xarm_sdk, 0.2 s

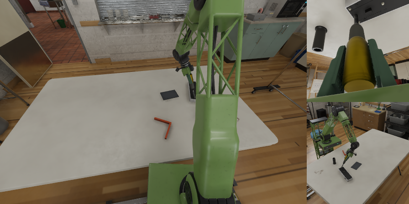R 754 -80 177, -26 -47 -85, 93 -34 -10, 34. Base. Head 2 48. Camera 19 197 747, 67 2 -74, 3 -100 0
arm.set_servo_cartesian([754.5, -79.9, 176.8, -173.5, 31.7, 73.2])
arm.set_gripper_position(278)
base.move(0.0, 0.0, 0.0)
head.move(1.9, 47.9)

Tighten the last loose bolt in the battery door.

arm.set_servo_cartesian([754.4, -80.2, 177.1, -173.8, 31.5, 73.2])
arm.set_gripper_position(0)
